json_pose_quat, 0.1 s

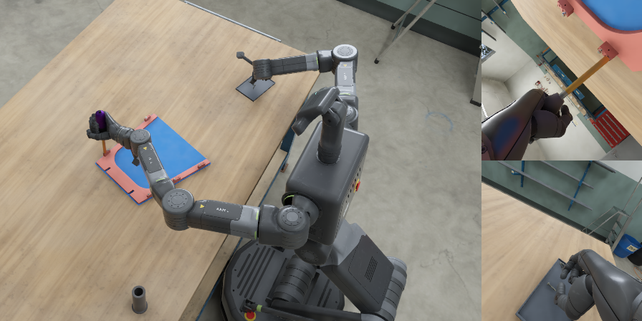R 465 -508 32, 24 -4 -97, -5 -100 3, 0, tips 17 36 107, 19 58 108, 6 43 74, -10 40 66, -21 39 60. L 824 141 158, 83 55 -9, -53 83 16, 0, tips 35 -62 104, 20 -35 71, 6 -34 71, -9 -30 67, -21 -29 65. Base. Camera 2 1030 1631, 17 -57 -80, -89 -43 12
{"right": {"position": [0.465, -0.508, 0.032], "rotation": [0.019, 0.992, -0.023, 0.120], "gripper": 0.000, "thumb": [0.017, 0.036, 0.107], "index": [0.019, 0.058, 0.108], "middle": [0.006, 0.043, 0.074], "ring": [-0.010, 0.040, 0.066], "little": [-0.021, 0.039, 0.060]}, "left": {"position": [0.824, 0.141, 0.158], "rotation": [0.629, -0.155, 0.722, 0.244], "gripper": 0.000, "thumb": [0.035, -0.062, 0.104], "index": [0.020, -0.035, 0.071], "middle": [0.006, -0.034, 0.071], "ring": [-0.009, -0.030, 0.067], "little": [-0.021, -0.029, 0.065]}, "base": [0.000, 0.000, 0.000]}

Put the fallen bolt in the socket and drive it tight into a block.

{"right": {"thumb": [0.017, 0.036, 0.106], "index": [0.018, 0.059, 0.108]}, "left": {"position": [0.824, 0.143, 0.153], "rotation": [0.631, -0.152, 0.719, 0.248], "thumb": [0.034, -0.064, 0.103], "index": [0.020, -0.044, 0.057], "middle": [0.005, -0.043, 0.056], "ring": [-0.010, -0.041, 0.051], "little": [-0.022, -0.039, 0.047]}}
